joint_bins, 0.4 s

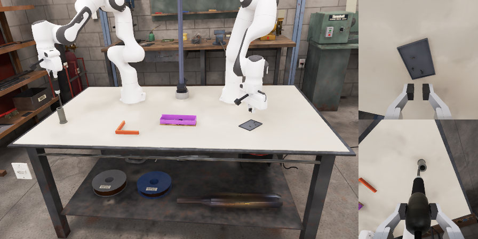R joints -4 -10 -34 132 -7 56 -181, 437 -672 304, 0 0 -100, -55 -84 0, 35. L joints -86 17 67 155 -41 24 -42, 446 433 95, 0 0 -100, -87 -50 0, 14. Camera 1770 239 674, -89 -14 -43, -13 99 -5

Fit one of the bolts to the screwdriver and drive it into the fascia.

140 105 148 144 127 132 148 1 128 128 128 128 128 128 128 44
